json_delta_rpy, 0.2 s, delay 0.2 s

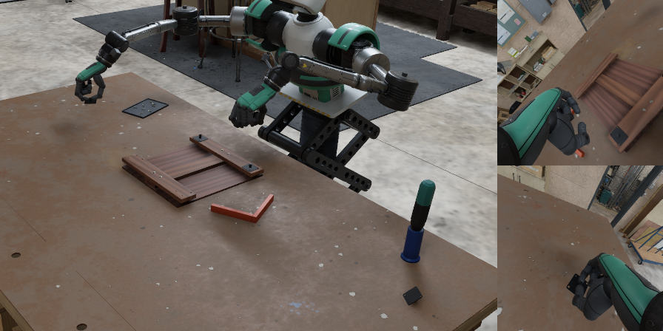R 726 -366 831, 8 19 -98, 92 -38 1, 0, tips 18 35 106, 19 54 108, 6 44 66, -10 42 59, -21 41 53. L 572 260 934, 1 0 -100, -97 26 -1, 9, tips 18 -30 107, 18 -64 107, 6 -44 74, -10 -40 66, -22 -39 59. Base. Camera 1707 1526 1714, -59 -65 -47, -76 65 5

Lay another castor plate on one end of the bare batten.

{"right": {"position": {"x": 6.2, "y": 28.0, "z": 8.6}, "rotation": {"roll": 0.3, "pitch": 0.0, "yaw": 5.9}}, "left": {"grip": 0.10}}
